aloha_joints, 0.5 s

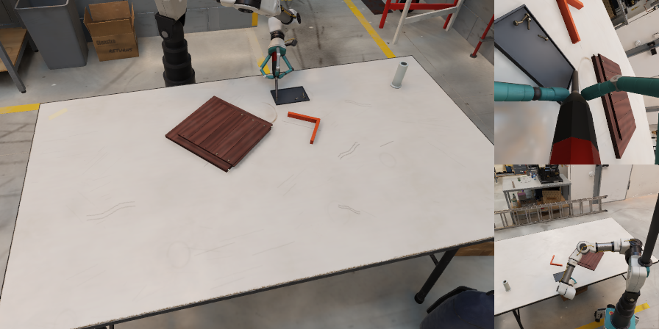R joints 94 -7 -128 72 -110 112 30, 555 -115 809, 29 -87 -40, -74 -46 48, 18, tips 0 -16 166, 12 6 167, -15 6 166. Torso joints 297. Base. Camera 904 -1390 1783, -23 61 -76, 93 36 1
[1.640, -0.124, -2.240, 1.258, -1.920, 1.963, 0.524, 0.10, 0.000, -0.016, 0.166, 0.012, 0.006, 0.167, -0.015, 0.006, 0.166, 0.297, 0.000, 0.000, 0.000]

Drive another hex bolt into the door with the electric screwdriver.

[1.842, 0.365, -1.966, 1.561, -1.719, 1.677, 0.280, 0.02, 0.000, -0.003, 0.158, 0.006, 0.002, 0.163, 0.000, -0.006, 0.154, 0.297, 0.000, 0.000, 0.000]
